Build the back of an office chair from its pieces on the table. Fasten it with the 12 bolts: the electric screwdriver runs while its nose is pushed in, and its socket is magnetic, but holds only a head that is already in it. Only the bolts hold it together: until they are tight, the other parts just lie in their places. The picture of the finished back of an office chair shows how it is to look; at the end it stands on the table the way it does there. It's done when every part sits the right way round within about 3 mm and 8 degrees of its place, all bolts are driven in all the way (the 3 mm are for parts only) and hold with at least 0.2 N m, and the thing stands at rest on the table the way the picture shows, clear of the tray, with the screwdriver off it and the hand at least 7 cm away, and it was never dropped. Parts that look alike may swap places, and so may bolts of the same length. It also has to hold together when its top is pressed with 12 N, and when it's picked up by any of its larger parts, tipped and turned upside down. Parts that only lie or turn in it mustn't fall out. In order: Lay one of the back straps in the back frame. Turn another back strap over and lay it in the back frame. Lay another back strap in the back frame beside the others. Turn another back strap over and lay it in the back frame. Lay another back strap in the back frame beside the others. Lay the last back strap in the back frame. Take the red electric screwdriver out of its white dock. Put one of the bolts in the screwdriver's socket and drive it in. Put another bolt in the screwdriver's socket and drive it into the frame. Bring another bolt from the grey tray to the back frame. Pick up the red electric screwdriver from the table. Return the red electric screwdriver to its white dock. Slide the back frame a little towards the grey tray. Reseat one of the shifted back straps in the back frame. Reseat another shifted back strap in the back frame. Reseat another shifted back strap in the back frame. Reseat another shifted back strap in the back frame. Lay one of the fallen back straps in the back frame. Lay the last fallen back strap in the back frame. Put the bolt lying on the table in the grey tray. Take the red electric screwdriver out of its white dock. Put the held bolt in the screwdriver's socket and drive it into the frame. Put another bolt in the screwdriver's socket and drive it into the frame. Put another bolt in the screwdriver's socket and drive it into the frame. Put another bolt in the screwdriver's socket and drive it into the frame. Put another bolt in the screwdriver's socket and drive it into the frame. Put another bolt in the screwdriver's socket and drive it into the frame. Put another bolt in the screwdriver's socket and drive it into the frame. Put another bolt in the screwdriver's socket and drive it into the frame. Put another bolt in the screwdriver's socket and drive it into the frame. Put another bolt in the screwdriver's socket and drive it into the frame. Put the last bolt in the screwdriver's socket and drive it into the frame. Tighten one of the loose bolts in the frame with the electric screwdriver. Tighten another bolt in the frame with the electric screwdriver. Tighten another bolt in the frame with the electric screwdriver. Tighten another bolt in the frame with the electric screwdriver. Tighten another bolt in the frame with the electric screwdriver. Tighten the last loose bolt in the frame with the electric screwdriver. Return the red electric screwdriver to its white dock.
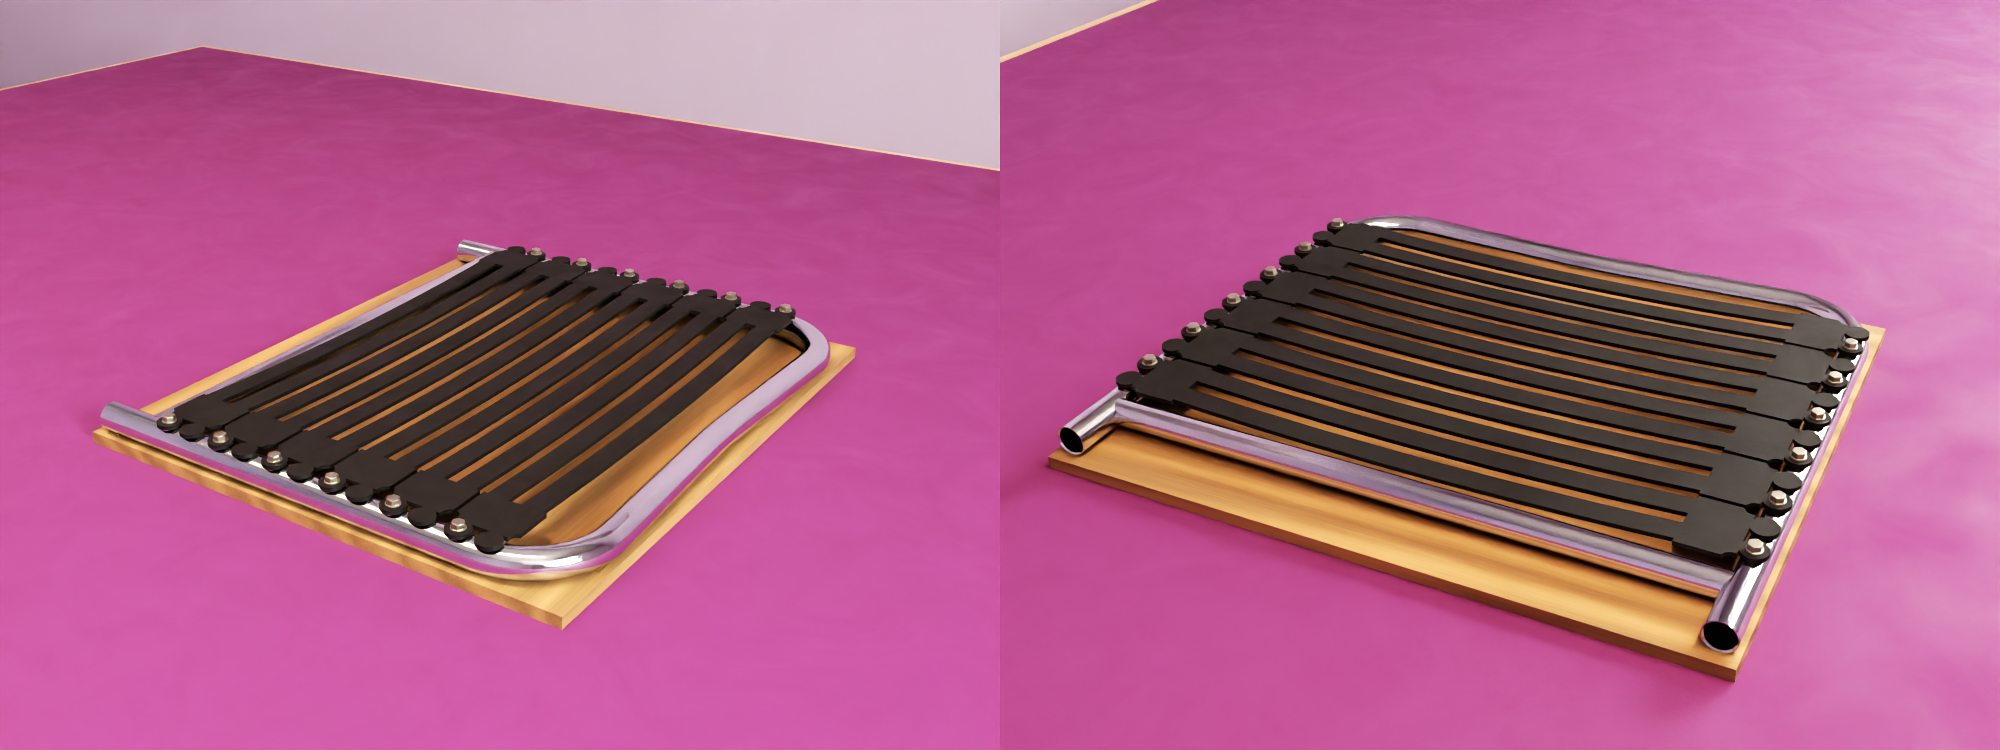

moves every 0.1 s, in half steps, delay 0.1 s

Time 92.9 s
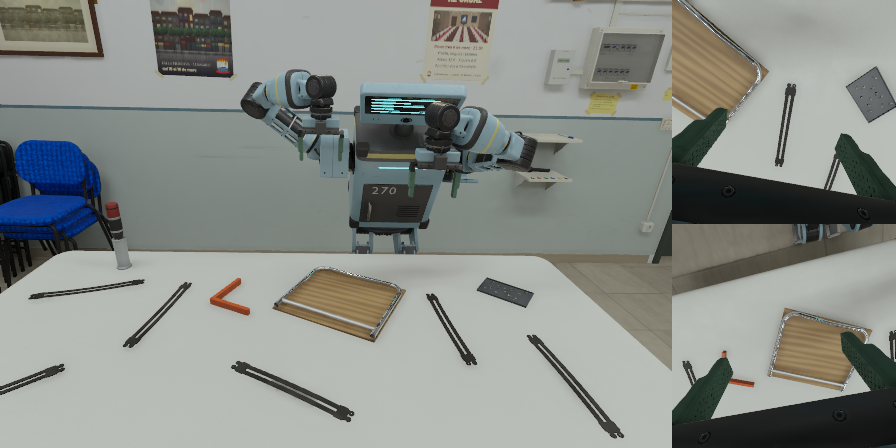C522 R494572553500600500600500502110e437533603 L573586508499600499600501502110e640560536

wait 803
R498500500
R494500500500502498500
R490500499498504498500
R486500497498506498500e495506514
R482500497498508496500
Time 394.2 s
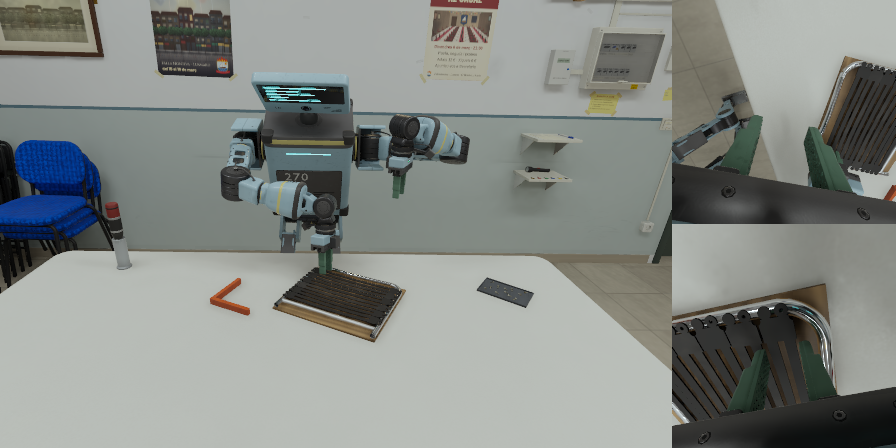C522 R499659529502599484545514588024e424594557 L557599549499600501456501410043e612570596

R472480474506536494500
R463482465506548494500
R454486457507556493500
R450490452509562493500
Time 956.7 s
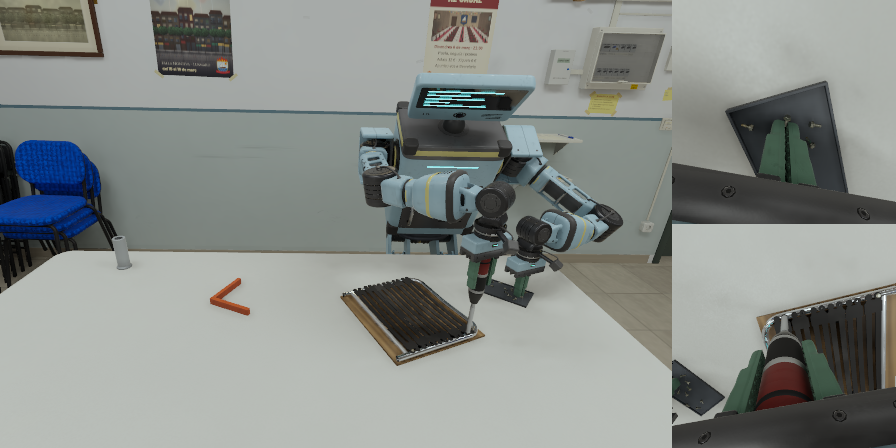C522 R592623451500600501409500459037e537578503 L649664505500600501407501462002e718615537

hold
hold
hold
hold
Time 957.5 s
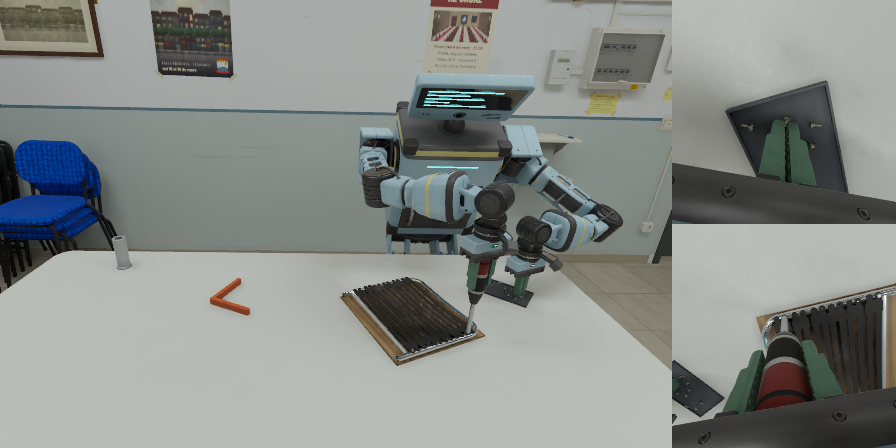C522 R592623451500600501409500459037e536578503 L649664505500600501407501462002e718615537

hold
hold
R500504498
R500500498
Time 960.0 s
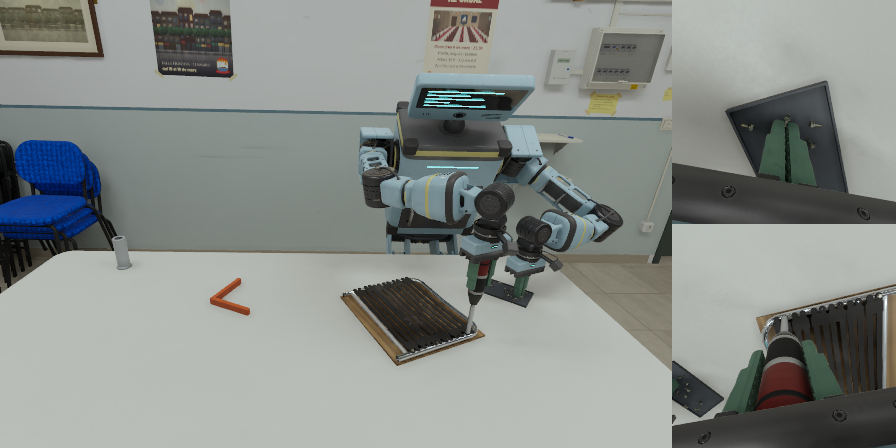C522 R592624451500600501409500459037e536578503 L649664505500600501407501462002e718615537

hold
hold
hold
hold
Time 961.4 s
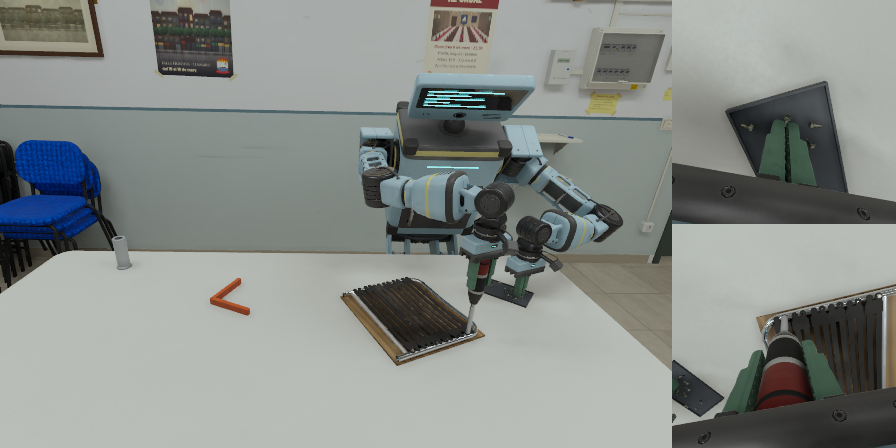C522 R592623451500600501409500458037e536578503 L649664505500600501407501462002e719615537

R500492498
R498488498
R498486500
R500490500
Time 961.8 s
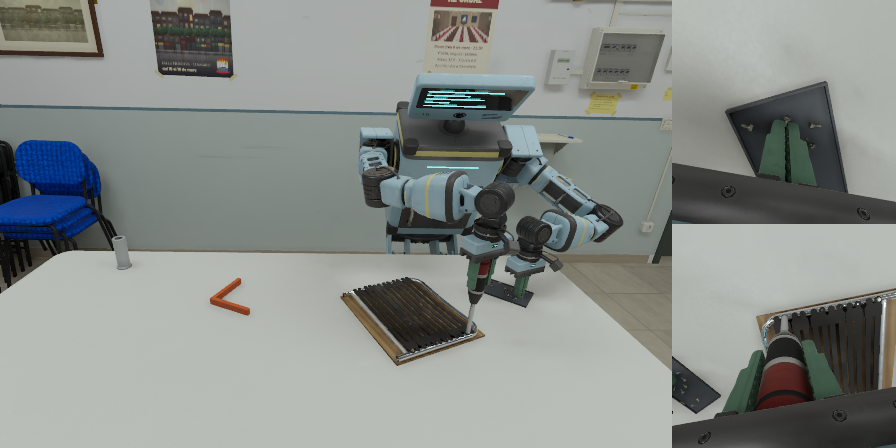C522 R592623450500600501410500456037e536578503 L649664505500600501407501462002e719615537

hold
hold
hold
L500500500500500500490
R500496502 L500496500
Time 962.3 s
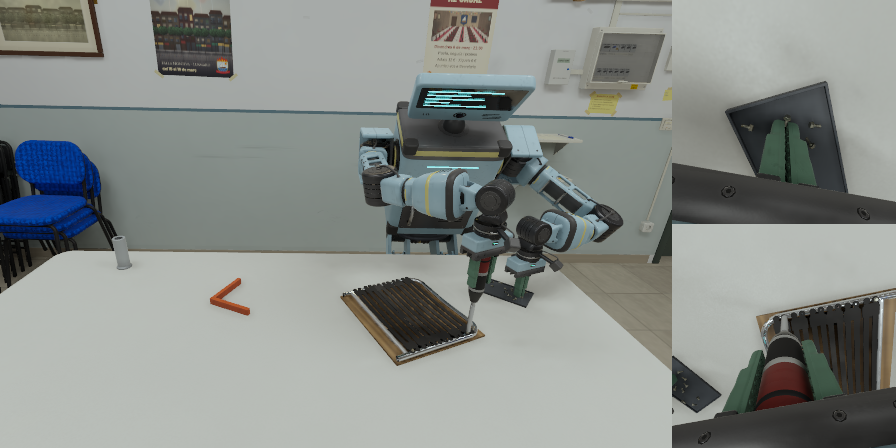C522 R592622450500600501410500456037e536577503 L649664505500600501407501462002e719615537

R500492500 L498490500500502502500
R498490500 L490484497498512506500
R500490500 L478480496497524510500
R498492506502496498500 L461480493491540519500
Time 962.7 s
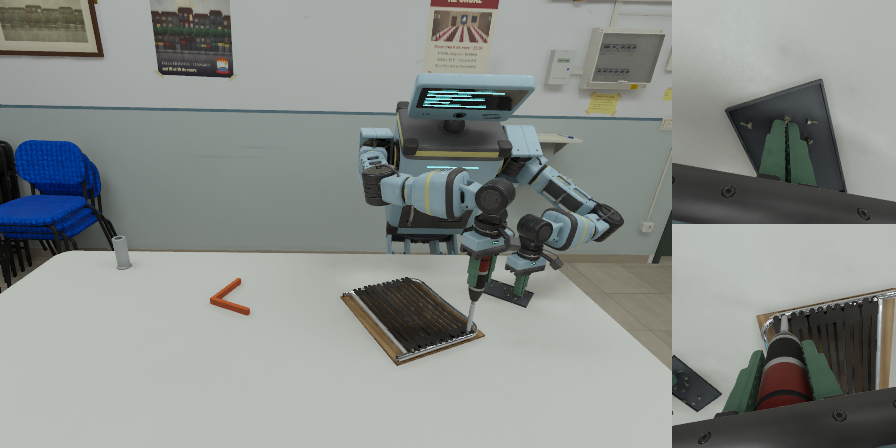C522 R592621450500600501410500456037e536577503 L648662505498600501406499466002e719615536

R495490518502488494500 L445482490486556525500
R489488537503478486500 L433484489480570530500
R482486556504468478500 L423488490472578532500
R480480570502458472500 L419490490465580533500
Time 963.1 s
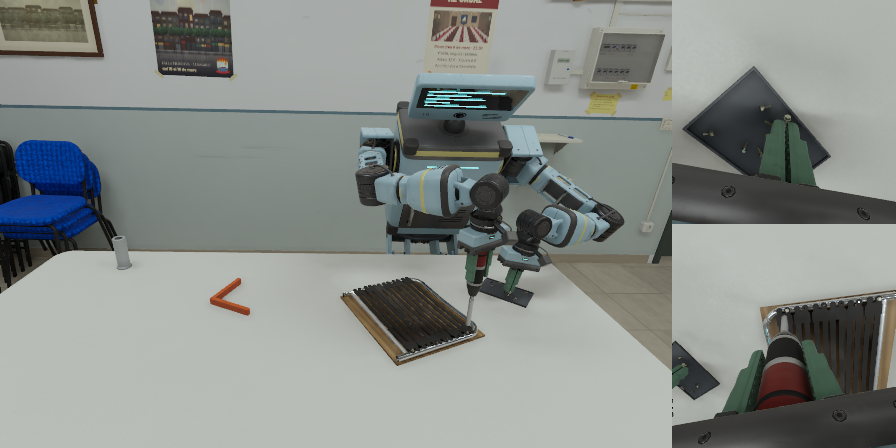C522 R591619455505600502415505448037e530578503 L637658502480598495402481507002e718614535

R478474580499450468500 L421488492458578531500
R477472588497448464500 L423486492452576530500e498506500
R475474592495446462500 L423486492448574528500
R479480584493452464500 L429488492450562524500
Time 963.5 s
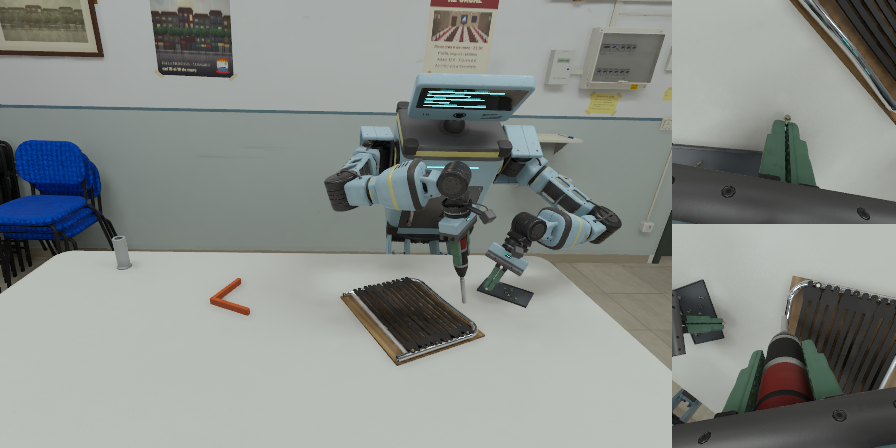C522 R586614472527596507442522422037e509584508 L620655500453587486431473568002e717616536

R486488573493460468500e435528541 L439490493453550520500
R494502557494470476500 L456492496463538515500
R501510538495482484500 L470494498475524510500
R506512522499490492500 L484498499486512505500
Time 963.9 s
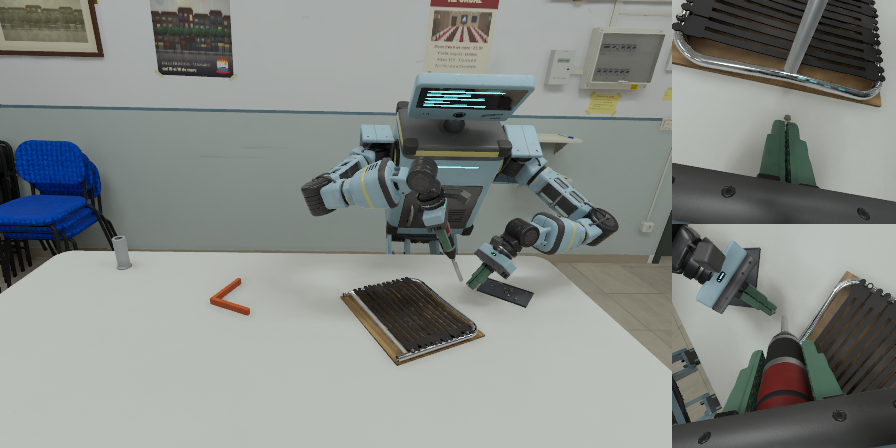C522 R583612487546588513474527407037e495591517 L606653498434573481467495594002e715618535

R507510509 L496500498494504502500
R504508502 L500500500
R502502500
R500498500500500498500
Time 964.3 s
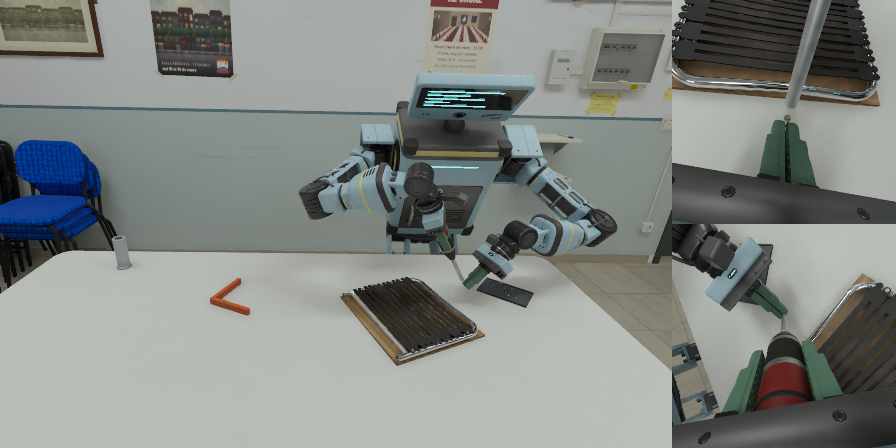C522 R584615490548587514479527406037e494593518 L604653498431570480472500596002e714619536

hold
hold
hold
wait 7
R502502502
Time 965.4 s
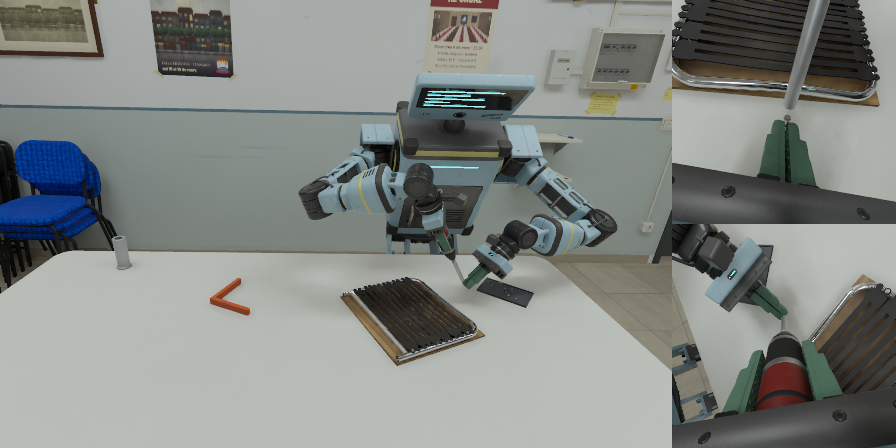C522 R584615490549586514479527406037e494594518 L604653498432570480472500596002e714619536

R504508506
R506510506
R506508504 L500498500
R504504504
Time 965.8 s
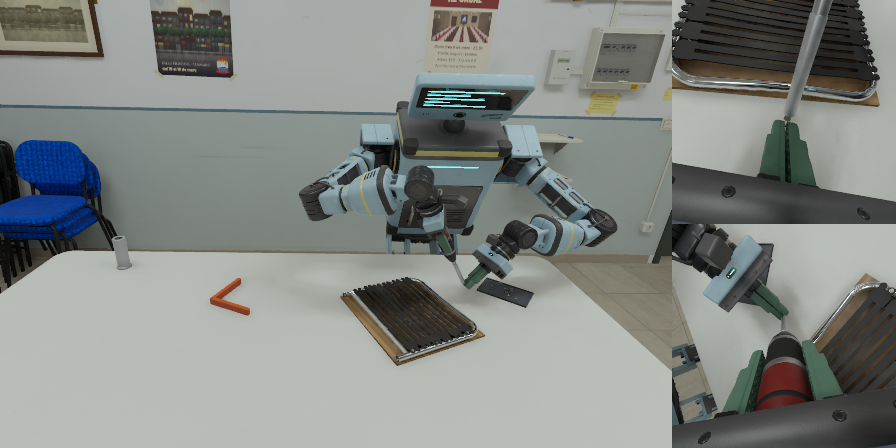C522 R585617491549586514479527406037e494595518 L604653498432570480472500596002e714619535

R502500502
R502498502506514502500
R504498500518534505500
R502498500527546508500
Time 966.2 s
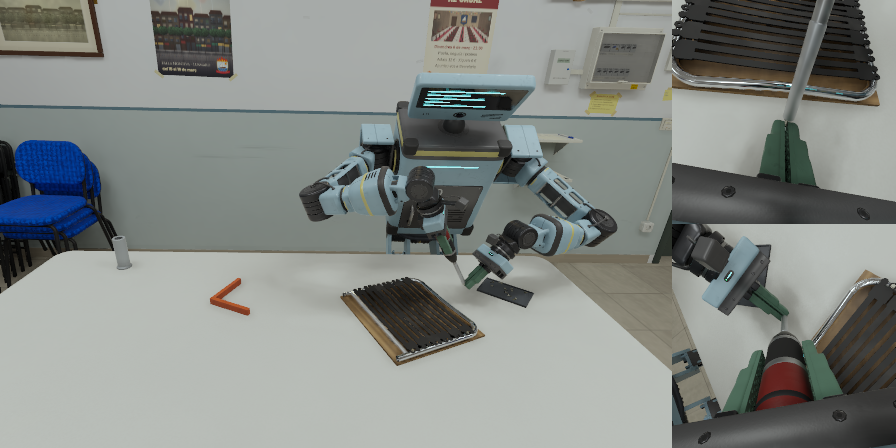C522 R586617492549586514471530409037e494595518 L604653498432570480472500596002e714619535

R498500498529548508500
R496502498527548506500
R496502496527548508500
R498502498529548508500
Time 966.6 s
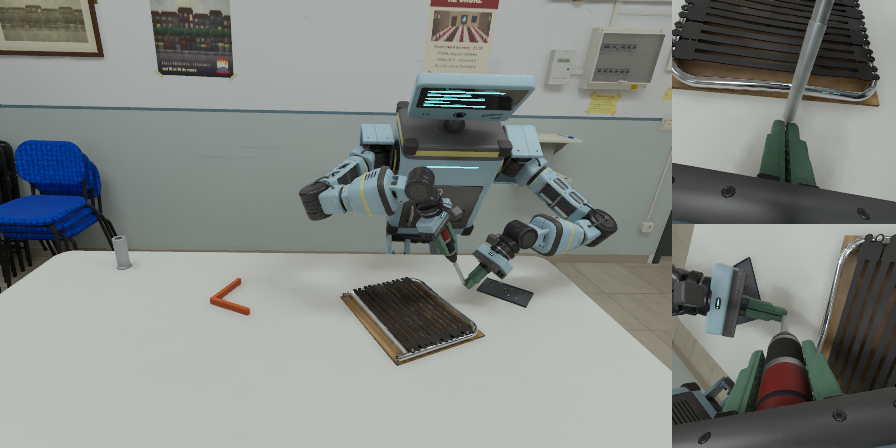C522 R585618491549586514440545434037e494594518 L604653498432570480472500596002e714619535

R500500500529548508500
R500500502527548508500
R498500502527548508500
R498502502529548508500e494490500
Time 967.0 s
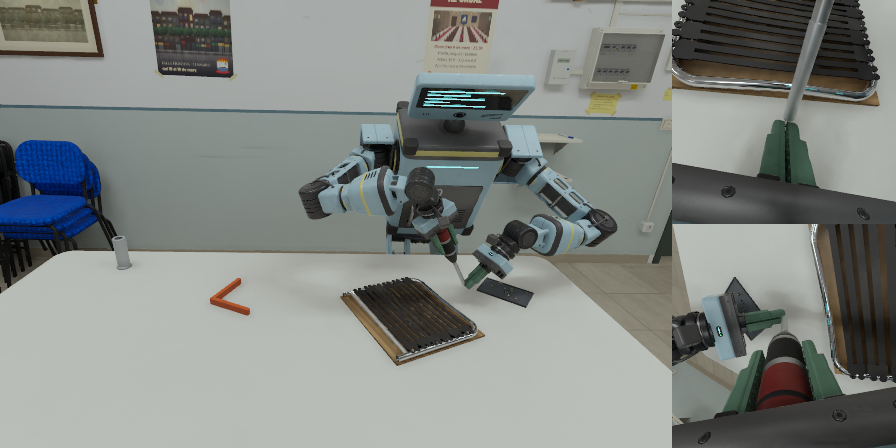C522 R585618491548586514418550471037e493593518 L604653498432570480472500596002e714619535

R500502498529548508500
R500500498527548508500
R500500500527550508500
R498502502527550508500
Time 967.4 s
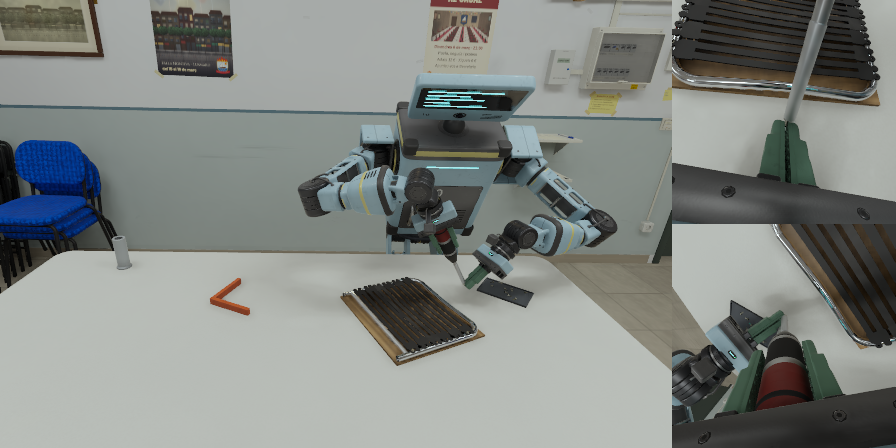C522 R584619491548586515413547514037e493592518 L604653498432570480472500596002e714619535

R500502502527548508500
R502502502518530505500 L500498500
R502500500502502500500
R502500500494490498500
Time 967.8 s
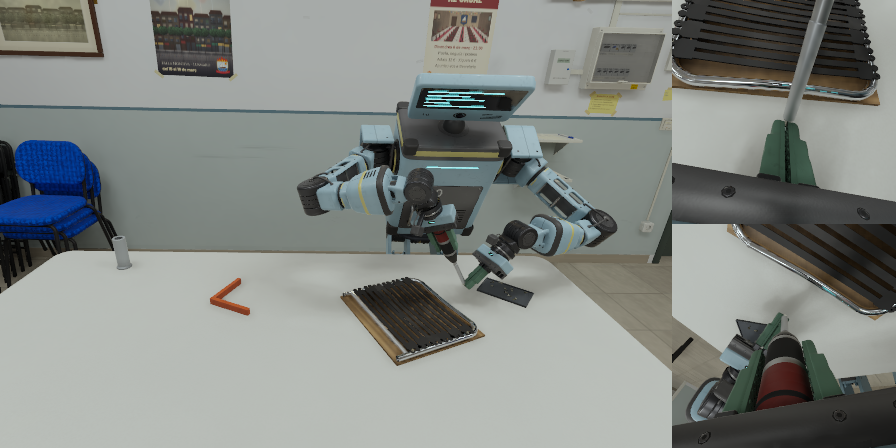C522 R584619491548586515419538544037e492591519 L604653498432571480472500596002e714619535

hold
hold
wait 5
R498496502
R496490500
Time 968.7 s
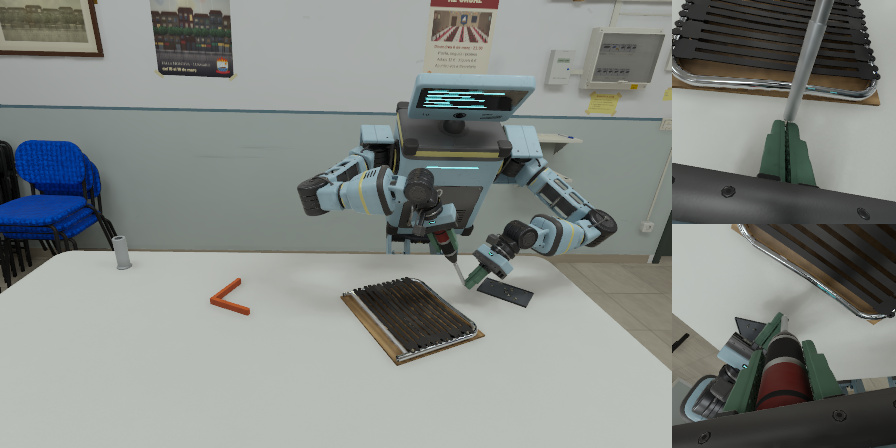C522 R584619491548586514417540540037e492591518 L604653498432571480472500596002e714619535

R494486498
R494484498
R494490498
hold
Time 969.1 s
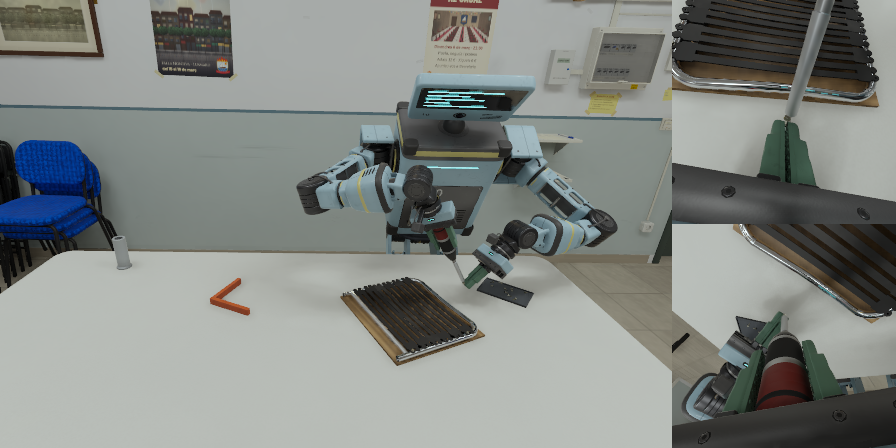C522 R583617491548586514417540539037e492590519 L604652498431570480472500596002e714619535

R500498500
hold
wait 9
R502500502
R506502504498500500500
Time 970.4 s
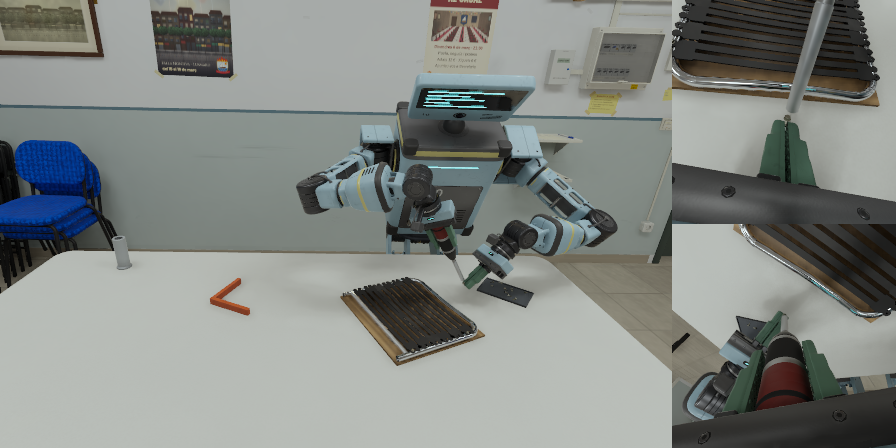C522 R583616491548586514417540539037e491590519 L604652498432570480472500596002e714619535

R508504505498500502500
R506504504
R504502500
R502502500
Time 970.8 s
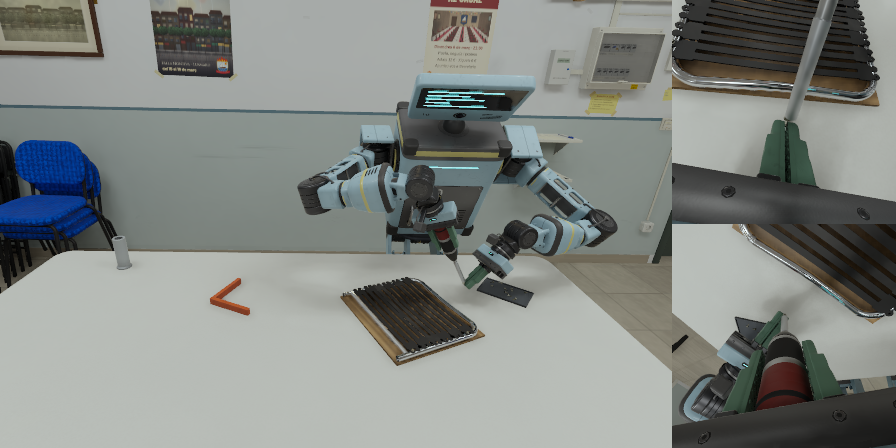C522 R584618492547587514417539539037e492590518 L604652498432570480472500596002e714619535

R502500500
R502498502
R502496502
R500498500
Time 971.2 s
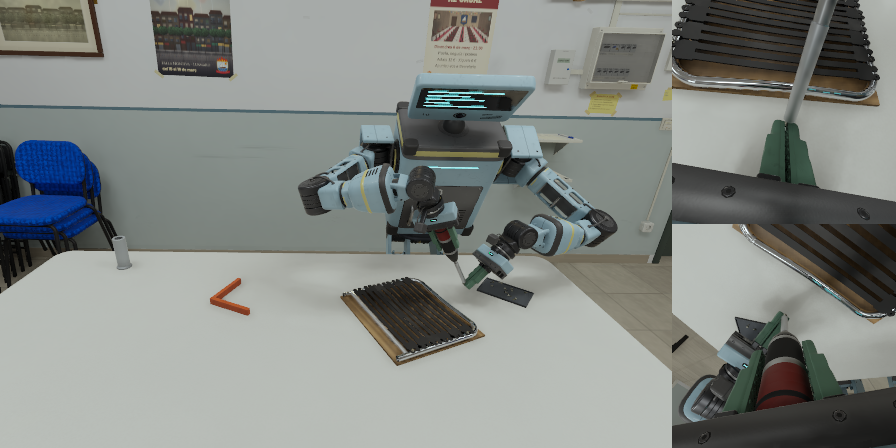C522 R585618492547587513417539539037e493590518 L604653498432570480472500596002e714619535

L498500500
R498500496
L500500500
hold
R500498504
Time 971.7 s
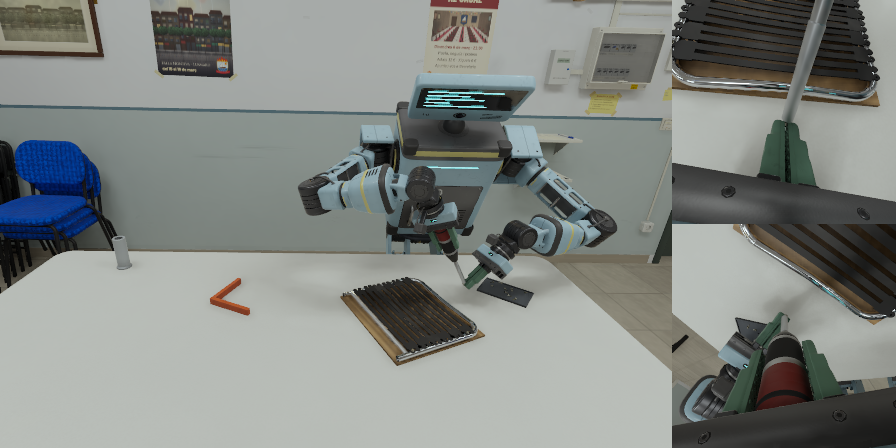C522 R584618491547587514417539539037e493590518 L604653498432570480472500596002e714619535

R498498506
L500498500
R500496498 L500500500
R502496498492488499500
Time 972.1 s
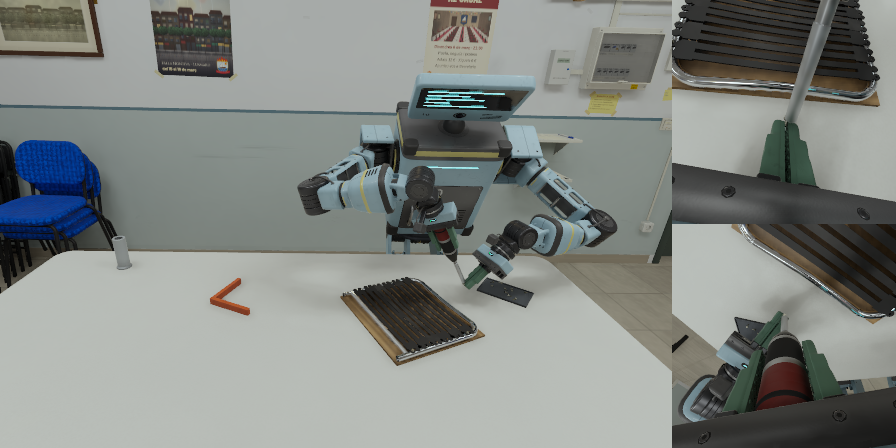C522 R584618492547587513417539539037e492591518 L604653498432570480472500596002e714619535

R502496498477460494500 L500500500
R502496500469440492500
R500498500465436491500
R502498500463436491500
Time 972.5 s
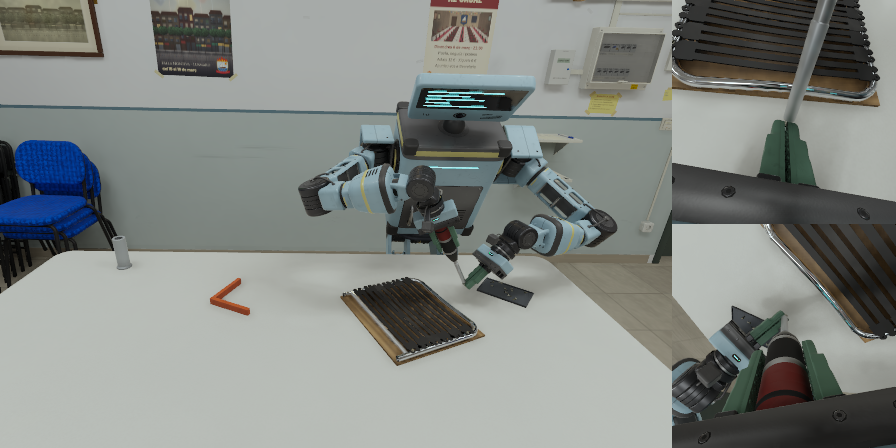C522 R585618491547587514412546510037e493591518 L604653497432570480472500596002e714619535

R502496500463434491500
R502496502465434491500e502498498
R500498502465434491500
R500496502465434491500
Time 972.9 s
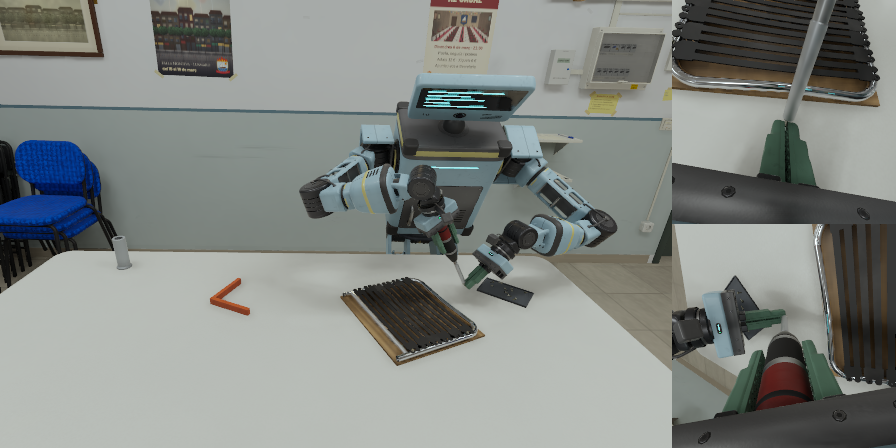C522 R585617491547587513424547455037e494592518 L604653497432570480472500596002e714619535

R502496502465434491500
R502498502463434491500
R500500502463434491500
R500500502473450494500
